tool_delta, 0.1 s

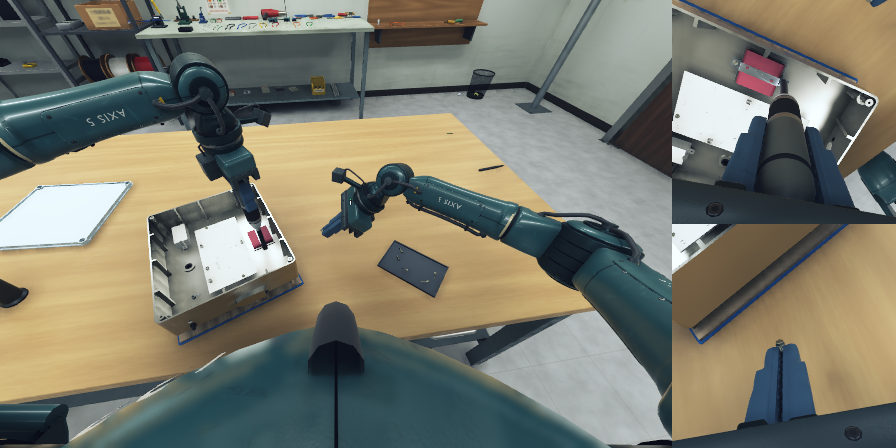R -20 452 384, -66 75 0, 0 0 100, 2. L -178 323 355, 1 100 1, 65 0 -76, 29. Base. Head 0 48. Camera 523, 0 74 67, 100 0 0

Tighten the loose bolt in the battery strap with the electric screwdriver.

R500500500500500500498 L500500503500500500486 B500500500
